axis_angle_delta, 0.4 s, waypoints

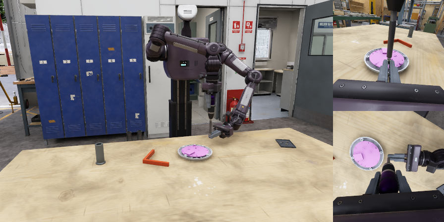R 491 18 1008, 0 0 -100, -50 86 0, 34. L 486 25 832, 42 -90 -16, -91 -42 0, 3. Base. Camera 1615 -442 1273, -95 18 -24, 19 98 -2

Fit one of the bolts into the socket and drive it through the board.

right position: -0.1 0.1 -0.4; rotation: 0.81 -0.48 0.33 0.1; gripper: 0.0
left position: 0.0 0.0 0.0; gripper: 0.0
base: 0.0 0.0 0.0
